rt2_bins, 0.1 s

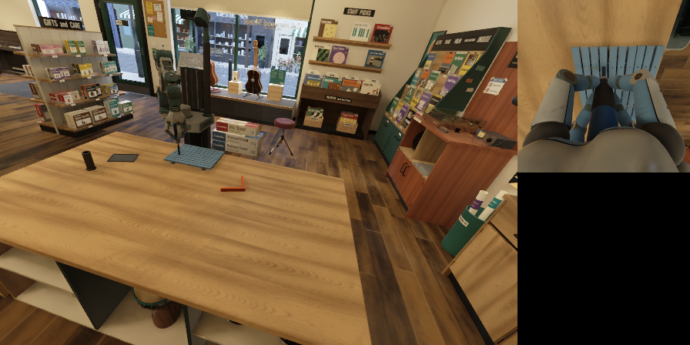R 468 214 154, -1 -2 -100, -72 70 0, 25, tips 0 -23 156, 23 0 155, 0 22 156, -21 0 156. Base. Camera 1580 959 695, -84 -16 -51, -24 96 10

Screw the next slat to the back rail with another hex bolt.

0 128 128 130 128 128 128 238 128 128 128 128 128 128 128 128 128 128 128 128 128 128 128
